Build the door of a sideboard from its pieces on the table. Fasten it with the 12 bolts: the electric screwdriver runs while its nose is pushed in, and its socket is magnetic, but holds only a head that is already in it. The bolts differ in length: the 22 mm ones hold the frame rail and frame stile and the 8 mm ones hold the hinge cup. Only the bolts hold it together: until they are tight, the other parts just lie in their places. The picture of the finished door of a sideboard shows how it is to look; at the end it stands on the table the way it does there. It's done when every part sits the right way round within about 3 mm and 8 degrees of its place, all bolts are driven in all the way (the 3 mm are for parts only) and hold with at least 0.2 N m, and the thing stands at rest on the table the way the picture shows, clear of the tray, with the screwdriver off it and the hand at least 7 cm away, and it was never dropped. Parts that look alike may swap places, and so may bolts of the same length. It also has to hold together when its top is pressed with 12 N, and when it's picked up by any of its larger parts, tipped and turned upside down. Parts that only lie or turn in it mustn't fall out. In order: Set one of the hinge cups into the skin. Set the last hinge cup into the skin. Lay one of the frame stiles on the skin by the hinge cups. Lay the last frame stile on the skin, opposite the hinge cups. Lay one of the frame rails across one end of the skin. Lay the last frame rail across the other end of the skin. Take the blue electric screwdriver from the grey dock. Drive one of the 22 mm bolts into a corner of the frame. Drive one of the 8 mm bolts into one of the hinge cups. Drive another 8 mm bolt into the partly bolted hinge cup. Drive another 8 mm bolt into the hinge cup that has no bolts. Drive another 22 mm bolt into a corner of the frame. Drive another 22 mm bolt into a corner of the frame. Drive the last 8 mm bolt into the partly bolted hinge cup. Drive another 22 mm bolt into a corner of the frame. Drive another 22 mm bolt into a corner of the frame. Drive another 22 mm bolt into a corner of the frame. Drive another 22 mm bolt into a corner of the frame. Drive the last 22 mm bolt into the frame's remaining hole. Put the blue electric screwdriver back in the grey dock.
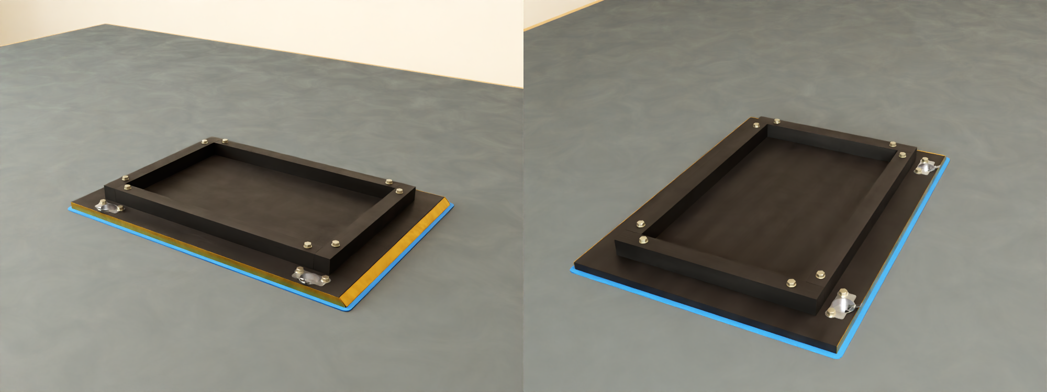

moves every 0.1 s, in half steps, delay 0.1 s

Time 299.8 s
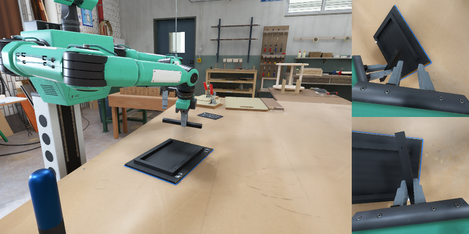C515 R508565460500598522535480592014e440501386 L485551487499587450486549586032e496503607

R561520510475526501500 L538500575554484505500
R540518506484518501500 L530502565546484503500
R526506503488510498500 L524498552539488500500
L516498534527492499500
R500498500 L509496518516496499500
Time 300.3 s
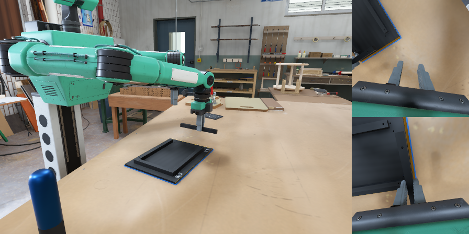C515 R524571463499600501554499584014e450499407 L495552506500600493472507596032e499497602

hold
L500498502
hold
hold
hold
